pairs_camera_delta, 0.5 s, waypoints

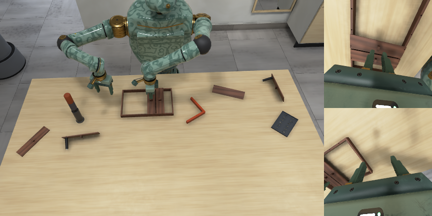R -326 -96 1381, 1 58 82, -97 -18 14, 70. L -65 -76 1409, 1 58 82, -4 -82 58, 22. Base. Camera 1190, -1 -58 -82

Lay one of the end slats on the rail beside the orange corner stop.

L: position x=+0 y=+0 z=+0 | base forward=-4 left=-9 turn_left=+5.4
